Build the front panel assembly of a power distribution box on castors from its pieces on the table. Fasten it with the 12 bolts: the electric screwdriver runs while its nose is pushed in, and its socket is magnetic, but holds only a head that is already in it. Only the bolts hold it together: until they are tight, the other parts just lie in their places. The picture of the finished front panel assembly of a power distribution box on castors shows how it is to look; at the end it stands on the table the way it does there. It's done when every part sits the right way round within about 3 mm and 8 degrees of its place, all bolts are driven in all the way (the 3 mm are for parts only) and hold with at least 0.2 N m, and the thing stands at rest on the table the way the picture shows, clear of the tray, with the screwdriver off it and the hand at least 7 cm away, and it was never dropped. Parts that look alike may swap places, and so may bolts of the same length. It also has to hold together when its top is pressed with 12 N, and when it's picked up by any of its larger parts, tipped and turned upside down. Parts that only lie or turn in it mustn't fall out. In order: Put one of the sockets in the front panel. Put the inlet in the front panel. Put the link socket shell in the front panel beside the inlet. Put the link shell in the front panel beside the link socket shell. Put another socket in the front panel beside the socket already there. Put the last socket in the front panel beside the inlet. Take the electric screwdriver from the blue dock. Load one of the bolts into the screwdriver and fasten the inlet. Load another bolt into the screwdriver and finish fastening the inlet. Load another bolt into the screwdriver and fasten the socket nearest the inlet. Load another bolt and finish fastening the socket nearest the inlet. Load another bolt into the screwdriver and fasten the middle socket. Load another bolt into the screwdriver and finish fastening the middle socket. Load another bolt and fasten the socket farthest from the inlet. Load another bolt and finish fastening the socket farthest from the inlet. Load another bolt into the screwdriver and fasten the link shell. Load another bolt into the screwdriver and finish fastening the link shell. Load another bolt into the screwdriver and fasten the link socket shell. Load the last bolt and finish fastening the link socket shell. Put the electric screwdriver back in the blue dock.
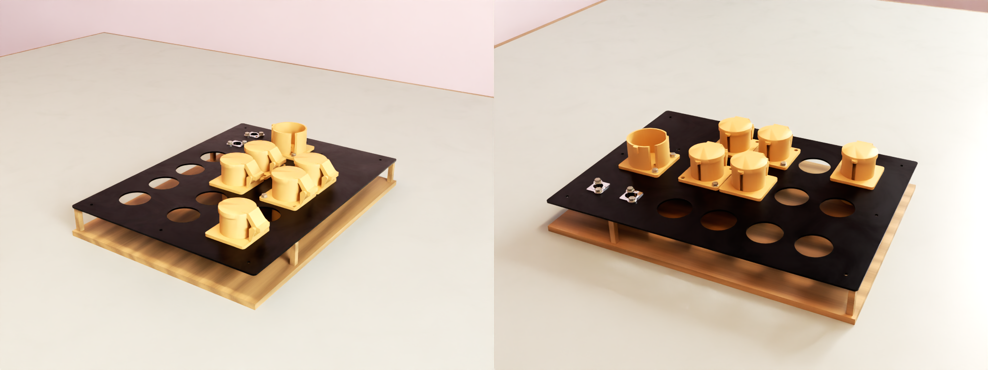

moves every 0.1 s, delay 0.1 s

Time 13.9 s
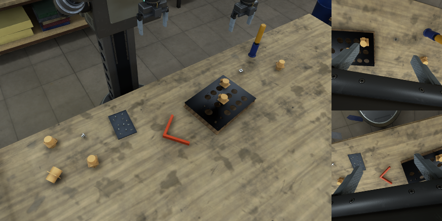C553 R491668487500600500584500554110e449592442 L598685521500600500584500554110e584589577

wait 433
R500498500 L500498500
R500493500e500493500 L500492500e500493500
R500485500e500485500 L500485500e500485500
R499480500e500480499 L499480500e501480499
R499483500 L499483500
R499490500 L499490500e500489500
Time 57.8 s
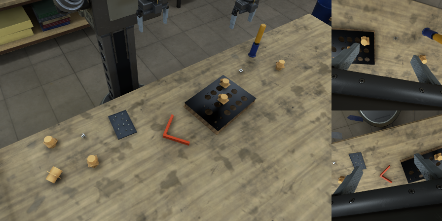C553 R491663487500600500584500554110e449587442 L598680521500600500584500554110e584584577

R500497500 L500497500
hold
hold
hold
hold
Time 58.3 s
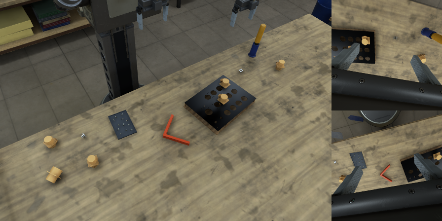C553 R491661487500600500584500554110e449585442 L598678521500600500585500553110e584581577

hold
hold
hold
hold
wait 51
L501499502
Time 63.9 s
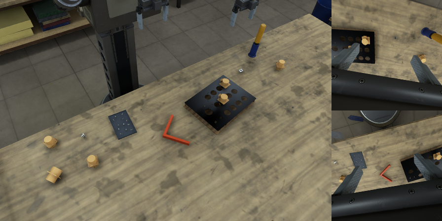C553 R491660487500600500584500554110e449585442 L598678521500600500584500553110e584581577

L503498505499500500500
L506497508498499500500
L508497511498499499500
L509497513497499499500e498501518
L510497515497500499500
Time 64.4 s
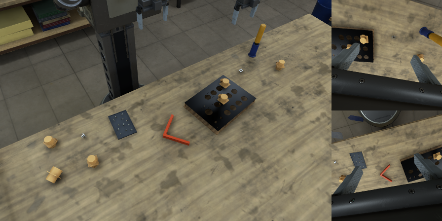C553 R491660487500600500584500554110e449585442 L600677524500600498584501554110e584582581

L511497517496500500500
L511498520496500500500e498506528
L511499522495499500500
L510501523494500500500e496509532
L509504522494500501500
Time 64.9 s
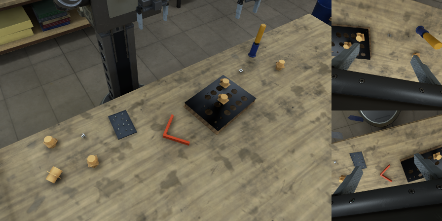C553 R491661487500600500584500554110e449585442 L606676533500599490584505555110e583584594

L507506522493501501500
L506509521493502502500
L503513519492504502500
L501517516492504502500
L498519511491505502500
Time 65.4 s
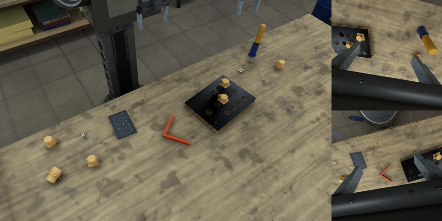C553 R491660487500600500584500554110e449585442 L609680544497597477585515550110e583594612

L495522506491507503500e501534524
L492524500491509503500e504538520
L490526494490511502500e506542516
L488525487490512502500e507542511
L485525481490514502500e509542504
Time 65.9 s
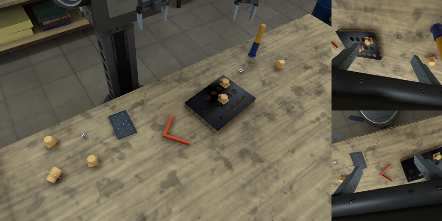C553 R491660487500600500584500554110e449585442 L606692544488592462591526534110e584612624

L482524475490516501500e511543498
L479522470490517500500e513541493
L477521467490519500500
L476518464491521499500
L475517463491522498500
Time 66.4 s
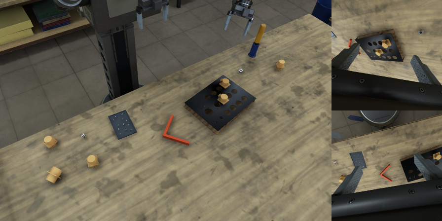C553 R491660487500600500584500554110e449585442 L596703531474584453595530501110e589632622

L474511461491523496500e516527471
Re500500500 L474508461492524494500e516520467
L476504462493524493500e516511463
L475501462493527491500e517505458
L475496462494529489500e517496454
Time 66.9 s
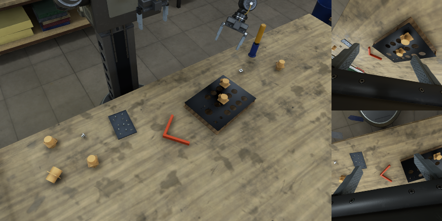C553 R491661487500600500584500554110e449585442 L584708513461580455590521461110e597645608

L479501471497527489500e514493457
Re499500500 L483500479498525488500e511489460
L487498484499524488500e508483461
L491497487500524487500e506477461
L496499490501523487500e504475464
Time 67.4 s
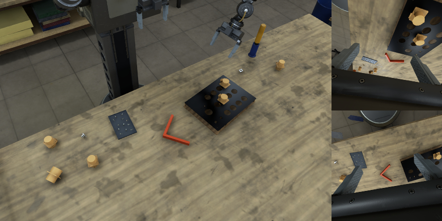C553 R491660487500600500584500554110e449584442 L575707501460586468565502424110e603640586

L501496493502521486500e501473468
L504492496503520486500e499470470
L507492500504518486500e497469473
L510492503504517486500e496469476
L513492504505515487500e495470479
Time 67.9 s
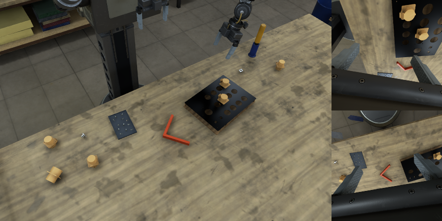C553 R491660487500600500584500554110e449585442 L576705499473595484534494406110e603627570

L515491505505514488500e493471482
L515490505505512489500
L514488506504510489500e493476489
L514489506504508490500e493477490
L513490506504507492500
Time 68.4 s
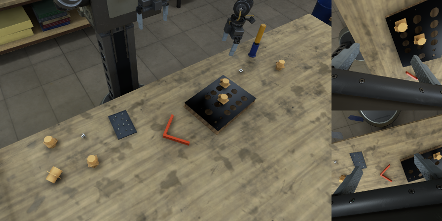C553 R491660487500600500584500554110e449585442 L583700501491599495512496401110e600613562

L511492504503505494500e494484493
L508493503502504495500
L506495502502503496500
L503497502
hold
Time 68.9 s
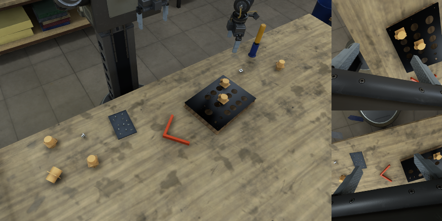C553 R491661487500600500584500554110e449584442 L588697503500600500504500400110e597606560

hold
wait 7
R499500499500500500460
R497502495500502500460
R495506490500505500460e490499494
R490512480500510500500e481496490
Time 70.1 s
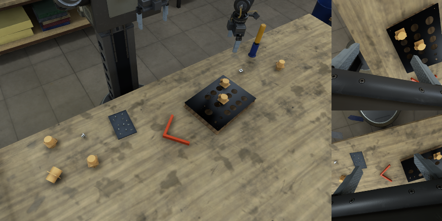C553 R491661487500600500585500553109e449585441 L588697503500600500504500400110e597606559

R485517471500514500460e472493487
R480521463500517500473e467494483
R477524459500519500500
R476525457500521500500e469513472
R477526457500521500500
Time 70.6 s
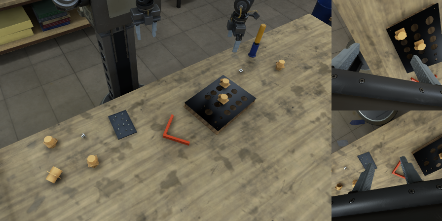C553 R483669472500600500595500531053e436584434 L588697503500600500504500400110e597606559

R477525457500520500500
R477525458500520500500
R477525458499520500500e469520478
R478525458499520500500e470511485
R478526457499521500500
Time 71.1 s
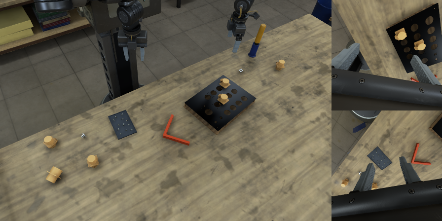C553 R471682451500600500600500496053e421594421 L588697503500600500504500400110e597606560

R478525457500521500500e468516486
R477525456500520500500
R478524456500520500500
R478525457499520500500
R478525458499520500500
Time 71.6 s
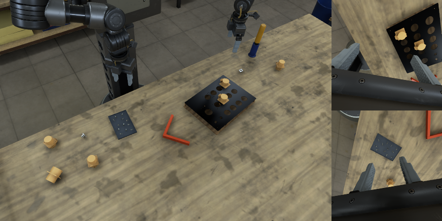C553 R460695430500600501592500462053e405603414 L588697503500600500504500400110e597606560

R478525458499520500500
R478525458500521500500
R478525457499521500500e479518495
R478525457499520500500
R477525457499520500500
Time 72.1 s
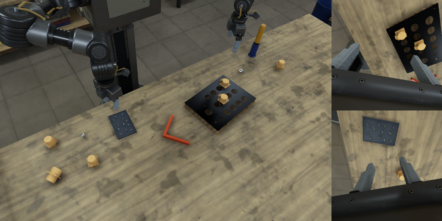C553 R449708409500600501573500432053e393614411 L588697503500600500504500400110e597606560

R477526457499520500500
R478525457499520500500
R478525457500520500500
R478525457500521499500
R478526458499520500500
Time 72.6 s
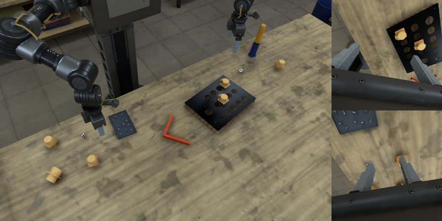C553 R437720388500600501546501411053e387624409 L588697503500600500504500400110e597606560

R480526462499518500500
R485526470499514500500
R491528481499509500500
R496529490499505500500
R500525497
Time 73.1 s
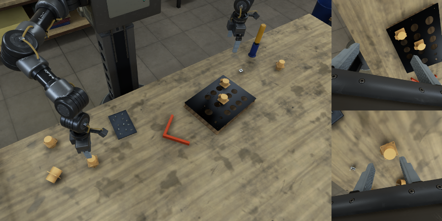C553 R428734371500600500520500402053e388635408 L588697503500600500504500400110e597606559

R501518499
R501509500
hold
hold
hold
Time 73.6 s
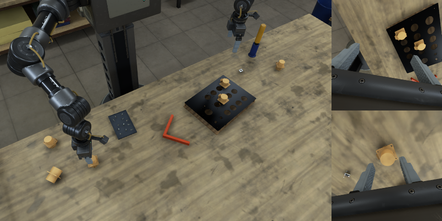C553 R427742370500600500518500402053e390640407 L588697503500600500504500400110e597606559

hold
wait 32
R500500500500502500500
R500500500500504500500
R500500499500507500500
R500500499500509500500
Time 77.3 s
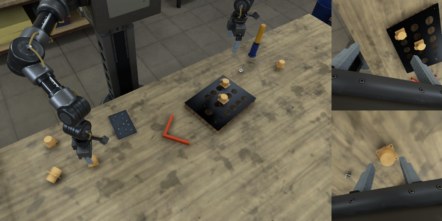C553 R428742370500600500515500401053e390640407 L588697503500600500504500400110e597606559

R500500499500510500500
R500500499500509500500
R499500499500507500500
hold
hold
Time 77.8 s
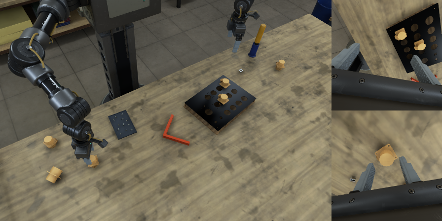C553 R428742370500600500500500400053e390641407 L588697503500600500504500400110e597606559

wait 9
R500501500
R500505500
R500510500
R500514500
R501514500
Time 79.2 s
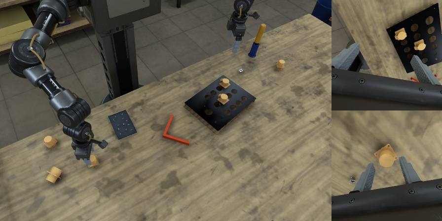C553 R427744370500600500500500400053e390642407 L588697503500600500504500400110e597606559

R501513500
R500509500
R499507500
hold
R500503500
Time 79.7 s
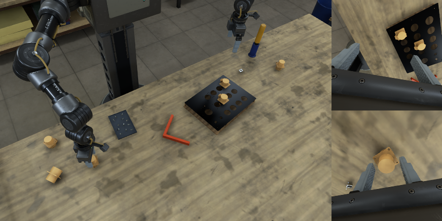C553 R427749370500600500500500400053e392646407 L588697503500600500504500400110e597606559

hold
hold
R500500500
R500500500500500500460
R500500500500500500460
R500500501500500500460
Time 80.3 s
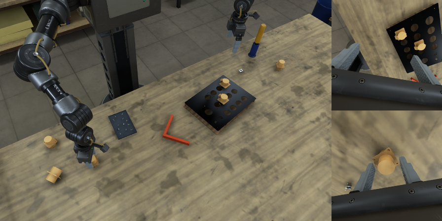C553 R428750369500600500500500400053e392647407 L588697503500600500504500400110e597606559

R500500501500500500460
R500500500500500500464
hold
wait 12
R500497500 L498500498499501501460
R500491500 L494501495496502503460
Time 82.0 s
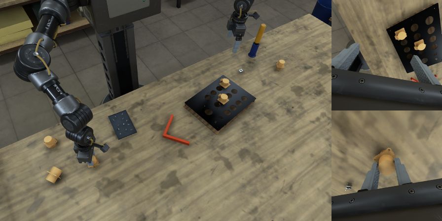C553 R428750370500600500500500400032e392647407 L588697503500600500504500400110e597606559

R500482500 L487501491492503507460
R500471501 L481501487489503510460
R503463504502501499500 L478500484487504512470e508521519
R507461509505503498500 L477500482486505512500
R513465516509505497500 L476501482485505513500
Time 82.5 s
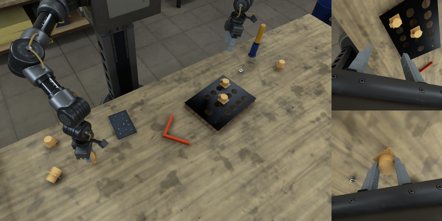C553 R428740370500600500500500400032e389640407 L581697498487598487500487401057e600611565

R521472524513507496500 L476500481485505513500
R526479529515509495500 L476499482485505513500
R529484532516510494500 L476499482485505513500
R528487532517511493500 L475499483485505513500
R528488532517511493500 L475498483486505513500
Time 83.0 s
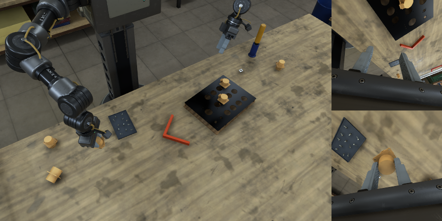C553 R438727381509598519488520403032e390635407 L569697489465587466497463407056e602621573

R528488531517510494500 L475497483486505513500e502517507
R529487531517510494500 L476498483485505513500
R529487532517510494500 L476498483485505514500
R529486532517510493500e496509500 L477498483485505514500
R528486531517510493500 L476497484485505513500
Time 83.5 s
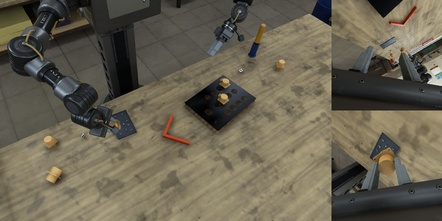C553 R452720396525587543476548416032e391639407 L557696481444567452500442419056e604631575

R527486530517511493500 L477497484485504513500
R527486530517511493500 L476498485486505513500
R528485530517511493500 L477498485486505513500
R529485529517510493500 L477497485485505513500
R528485529516510493500 L478497485485504513500
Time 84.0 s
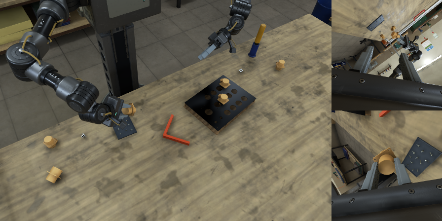C553 R467713412543568559470572438032e387647408 L545695473427540445509425434056e604641572

R529485529516511494500 L477497485485505513500e497526480
R528485529517511494500 L476497485486505513500
R528485529517511493500 L474497484487504512500
R528486528517511493500 L473498483489503510500
R528484528517511493500 L473498483492502507500
